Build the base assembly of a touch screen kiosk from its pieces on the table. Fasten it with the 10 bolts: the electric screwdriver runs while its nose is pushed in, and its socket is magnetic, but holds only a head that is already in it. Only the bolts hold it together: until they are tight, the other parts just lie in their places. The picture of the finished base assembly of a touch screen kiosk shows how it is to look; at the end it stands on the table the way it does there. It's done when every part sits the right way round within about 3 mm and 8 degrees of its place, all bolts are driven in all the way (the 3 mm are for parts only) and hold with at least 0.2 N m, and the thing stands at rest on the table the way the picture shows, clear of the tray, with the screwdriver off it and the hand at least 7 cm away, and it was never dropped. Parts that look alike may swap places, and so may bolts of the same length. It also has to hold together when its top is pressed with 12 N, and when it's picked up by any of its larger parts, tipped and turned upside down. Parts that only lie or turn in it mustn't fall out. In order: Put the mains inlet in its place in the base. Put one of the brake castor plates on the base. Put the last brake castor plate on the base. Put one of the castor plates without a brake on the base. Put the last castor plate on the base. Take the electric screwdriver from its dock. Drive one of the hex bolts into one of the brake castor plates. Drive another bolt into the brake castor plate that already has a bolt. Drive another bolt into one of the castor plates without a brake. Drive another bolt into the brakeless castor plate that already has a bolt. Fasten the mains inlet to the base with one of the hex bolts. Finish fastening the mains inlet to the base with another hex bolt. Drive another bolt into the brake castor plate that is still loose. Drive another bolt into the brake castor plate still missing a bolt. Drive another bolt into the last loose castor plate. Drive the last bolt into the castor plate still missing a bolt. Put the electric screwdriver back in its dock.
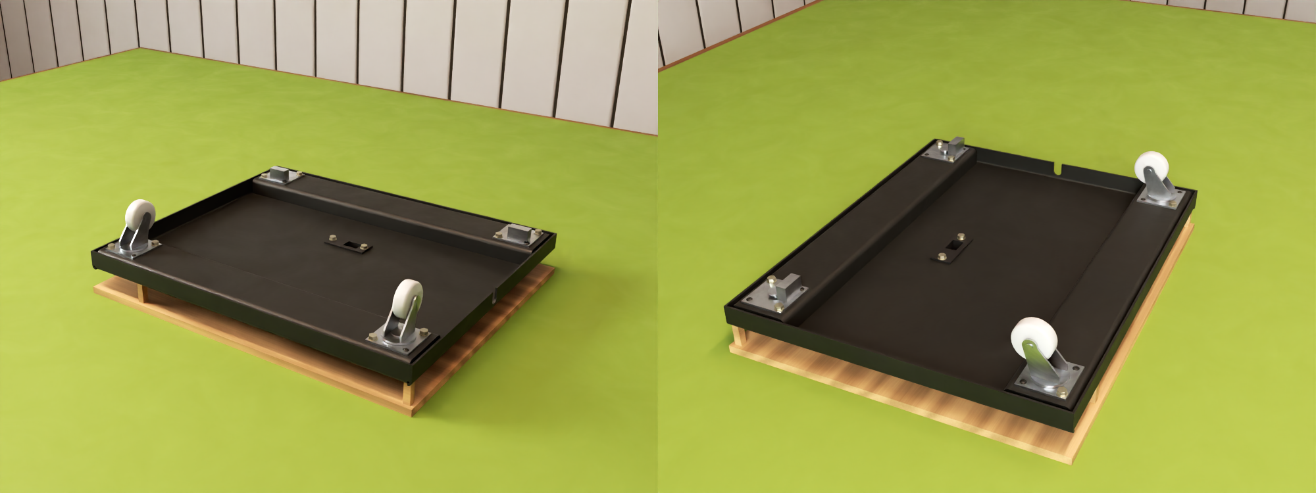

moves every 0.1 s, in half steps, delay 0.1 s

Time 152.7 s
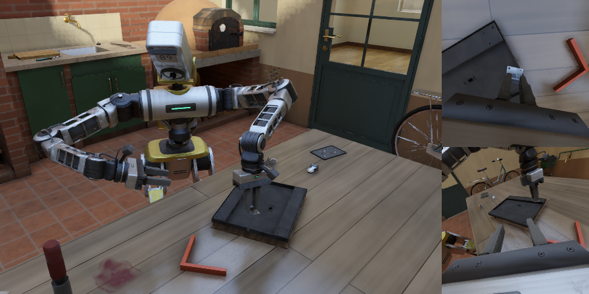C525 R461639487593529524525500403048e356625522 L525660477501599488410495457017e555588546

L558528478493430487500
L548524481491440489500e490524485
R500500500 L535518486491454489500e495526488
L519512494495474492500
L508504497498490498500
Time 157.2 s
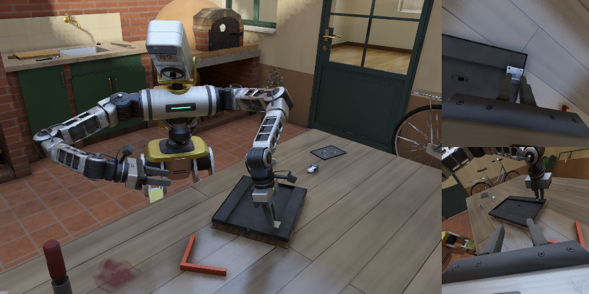C525 R461639487593529524525500403048e356625522 L542668471523597489460499409017e552594542

L523514492
L531520487
L529520489502502500500
L515514494
L502508498
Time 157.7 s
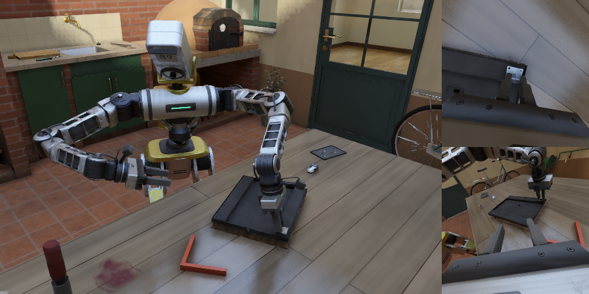C525 R461639487593529524525500403048e356625522 L548673468523597490459500409017e552598541

hold
hold
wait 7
L500502500
hold
L498504500
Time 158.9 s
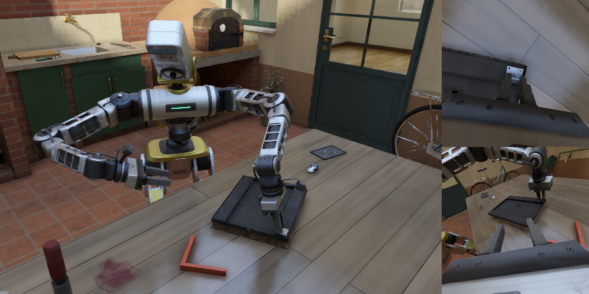C525 R461639487593529524525500403048e356625522 L548674468523597490459500409017e552598540

L498504500
L498506500500498500500
hold
L500506500
L500508500
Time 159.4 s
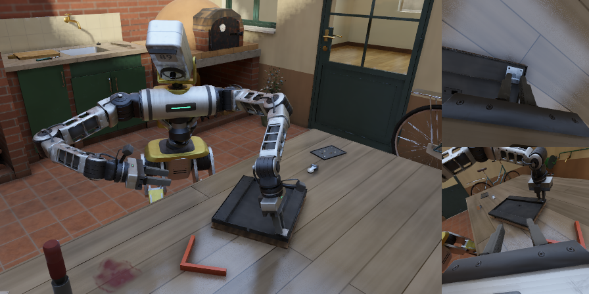C525 R461639487593529524525500403048e356625522 L548674468524597490460500409017e551599540

L500510500
L500500500
hold
hold
hold
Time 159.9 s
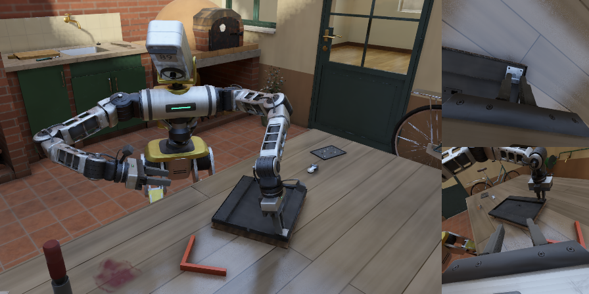C525 R461639487593529524525500403048e356625522 L548674468524597490460500409017e551599540

hold
hold
hold
hold
hold
hold
L500502500
L498504500
hold
L498506498
hold
L496506496
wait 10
L498504498
hold
L498502500
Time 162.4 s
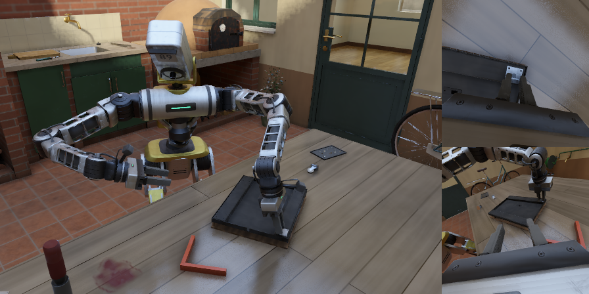C525 R461639487593529524525500403048e356625522 L548674468524597490460501408017e551599540

L498502500500500500500
L498502500500500500515
L498502500500500500512
L500502500
hold
hold
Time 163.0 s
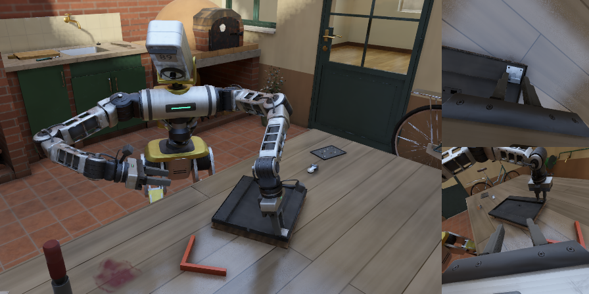C525 R461639487593529524525500403048e356625522 L548675468524597490460500408029e551599540

L500492500
L498482500
L496464500
L496450502
L496446502
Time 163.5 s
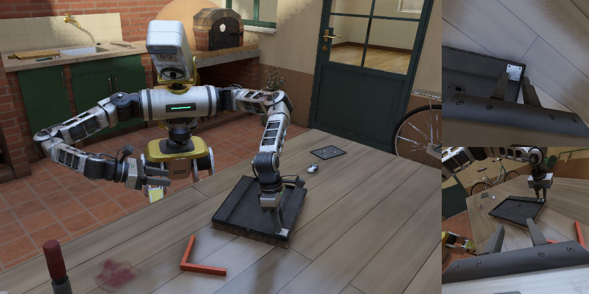C525 R461639487593529524525500403048e356625522 L547671468524597490460500408029e551597541

L496452500
L498470500
L500488500
hold
hold
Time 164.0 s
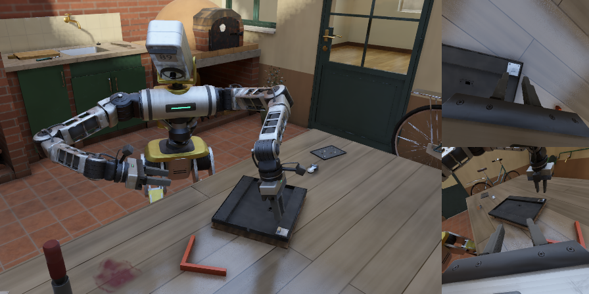C525 R461639487593529524525500403048e356625522 L547661469524597490460500408029e552592542

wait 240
R502500500 L502500502 B501500504
R510500501500498500500 L511500509500498500500 B503500515
R526500501500494500500 L530500519500494500500 B507500530
R542500502500490500500 L547502532500490500500 B510500544
R548500505500488500500 L553502541500488500500 B513501556
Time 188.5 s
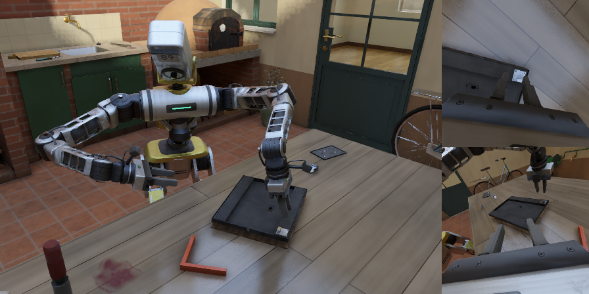C525 R469639487591529529531500405048e362625515 L555660474525596491466501406029e557591547

R544500509500488500500 L547502543500488500500 B514501565
R536500511500490500500 L537500539500490500500 B516501570
R525500510500494500500 L522500530500494500500 B516501572
R513500506500496500500 L512500518500496500500 B516501570
L503500505 B514501566
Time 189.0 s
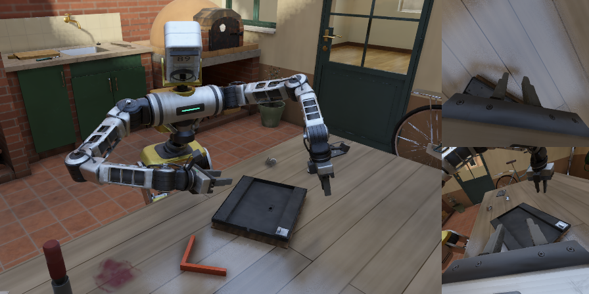C525 R505639489578529556558500419048e400627484 L592661502526596499496500400029e576590576

R493500496500502500500 L494500490502502500500 B513501558
R482500489500506500500 L486500475502506501500 B510501547
R472500482500510500500 L480500459500508500500 B507500533
R464500476500512500500 L475498448500510500500 B504500518
R459500473500512500500 L471498439500512500500
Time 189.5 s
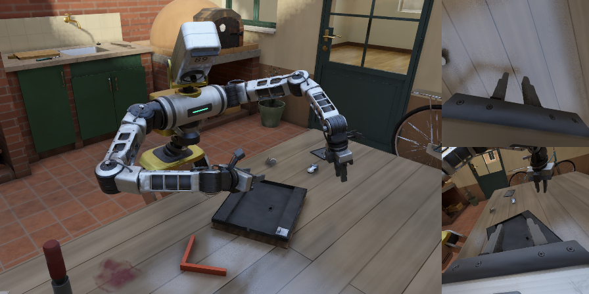C525 R530639495565529570573501432048e423626469 L612661525525597505516500401029e580591591

R463500474500510500500 L472500443501512498500
R472498484500508500500 L478500458501508498500
R484498491 L489500478500504500500
hold
L501500498
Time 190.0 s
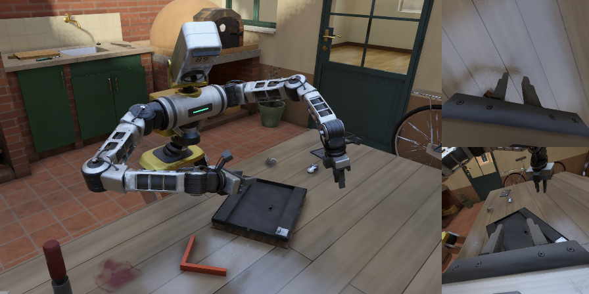C525 R523638490570529565568501427048e414625470 L607661514526596503509501400029e576593581

hold
hold
hold
R498500499 L498500499
R500500500 L500500500
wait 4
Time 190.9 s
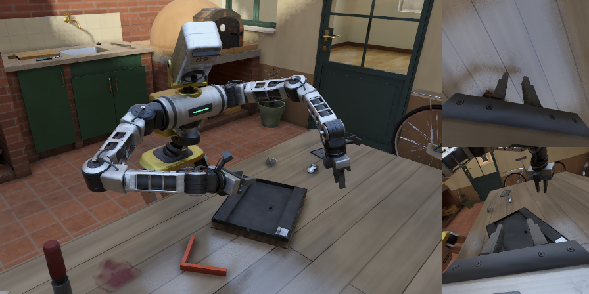C525 R523638489570529565568501427048e414625470 L607661514526597503508501400029e576593581

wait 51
R494502500499500502490 L500498504
R476504496500500506500 L503488519499500497500
R454508492498500510479 L507476535498502495500
R430512491498500516500 L511464558495502491500
R411516489495502522496 L513458574493502491500
R401518487495502524500 L516454582493502491500
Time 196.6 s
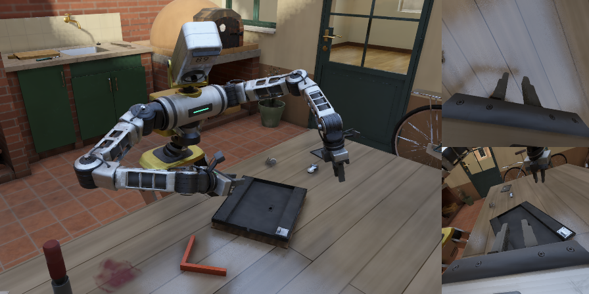C525 R513640488568535565568505427027e407622472 L608656521530595501507499400029e579588590

R400520485496502524500 L515452584496502490500
R401522483496502524500 L516454582496502490500e510496602
R402522481494502526500 L517454580494502489500
R404520480494502526500 L518452583494500489500
R403520477494502526500 L517452585495500491500
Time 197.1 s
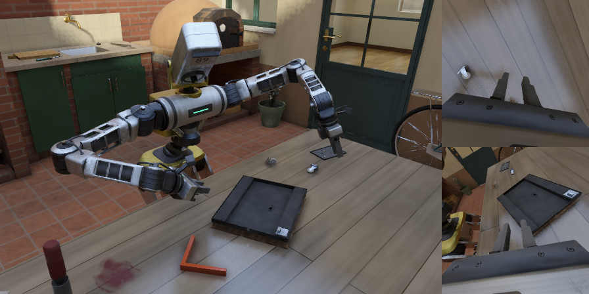C525 R487646484559553561563516424023e388616481 L612644543539592494505491400029e583584618

R400522474494502526500 L515452584495502491500
R399520471494504526500 L516452582496502490500
R400520470493506527500 L514452581494502489500
R399520467493506527500 L515454580494502489500
R400522465491506527500 L515456580496502490500
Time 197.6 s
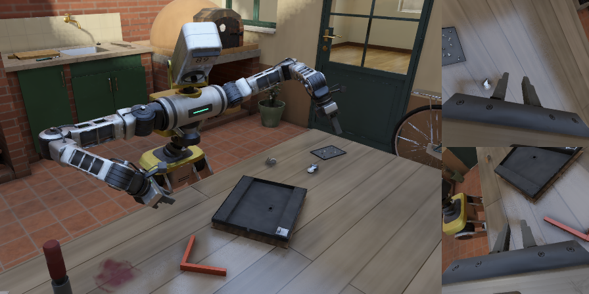C525 R460651477547569555555526420023e377610491 L616630566548587487502485401029e579589644

R400522465491506527500 L515458573496502490500
R400522463491506527500 L511466557497500492500
R404522460489506526500 L508476538498500495500
R405522457489508526500 L503488519
R406520455489510526500e491496511
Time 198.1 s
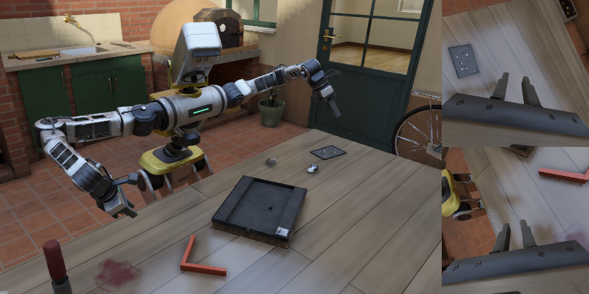C525 R436656468534581547544531416023e371605498 L619621582554582483499481402029e574601658

R410520452487510525500
R411522448487508525500 L501500498
R412524446487508525500
R413520444486510524500
R413518444486510524500 L500500500
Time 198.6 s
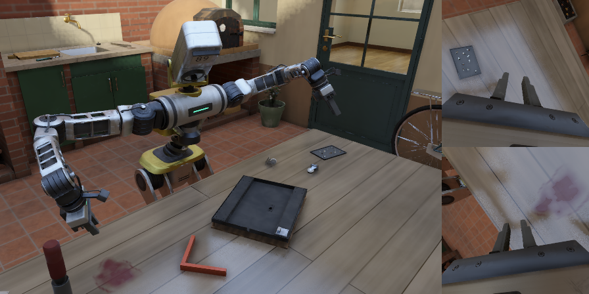C525 R408663454516592535528530409023e370604500 L620620584555582483499480402029e574600659

R414518441486510524500
R416518437484510524500
R417518433482510523500
R420518432482512523500
R422520431482512523500
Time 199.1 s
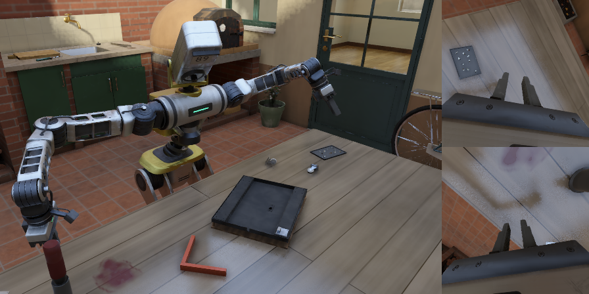C525 R385667438498598521513521403023e372605497 L620620584555582483499480402029e574600659

R424520432480510522500
R427520431480510522500
R434518434482510518500
R446516441485508515500
R462510456488504512500
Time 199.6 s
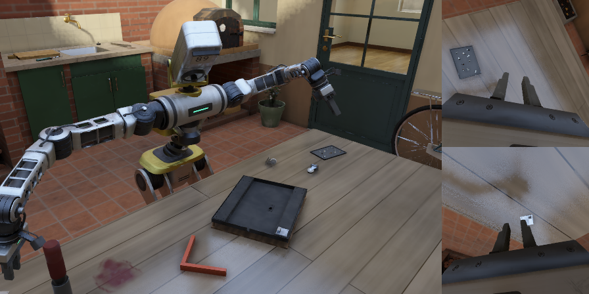C525 R364672420480598507499507400023e379610488 L620620584555582483499480402029e574600659

R478506469490502509500
R490504483
hold
hold
hold
